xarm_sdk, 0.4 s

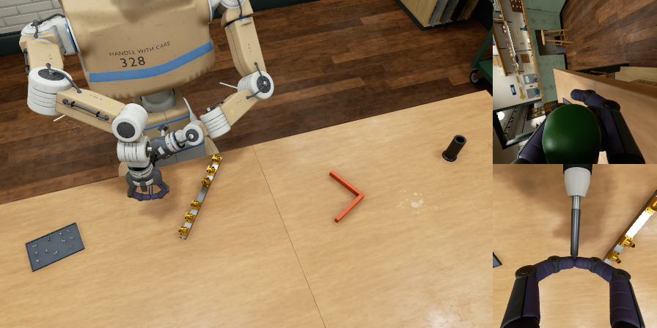R 470 -145 95, 0 0 -100, 26 97 0, 0, tips 0 -7 129, 0 6 130. L 292 -167 67, -22 -88 -43, 9 42 -90, 0, tips 0 2 140, 0 19 73. Base. Camera 1150 -151 1131, -54 24 -81, 40 92 1
right.set_servo_cartesian([469.8, -144.6, 95.0, 179.8, -0.2, 165.0])
right.set_gripper_position(0)
right.move_thumb(0.0, -7.0, 129.1)
right.move_index(0.0, 6.1, 129.9)
left.set_servo_cartesian([292.1, -167.4, 66.9, -115.3, -0.6, 166.3])
left.set_gripper_position(0)
left.move_thumb(0.0, 1.6, 139.9)
left.move_index(0.0, 19.1, 72.8)
base.move(0.0, 0.0, 0.0)

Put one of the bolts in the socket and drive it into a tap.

right.set_servo_cartesian([468.4, -144.5, 94.7, 180.0, -0.3, 164.9])
right.move_thumb(0.0, 2.1, 123.1)
right.move_index(0.0, -10.0, 117.9)
left.set_servo_cartesian([300.0, -169.4, 67.8, -115.5, -0.5, 166.1])
left.move_thumb(0.0, -4.3, 137.8)
left.move_index(0.0, -10.9, 20.4)
base.move(0.0, -0.2, 0.0)
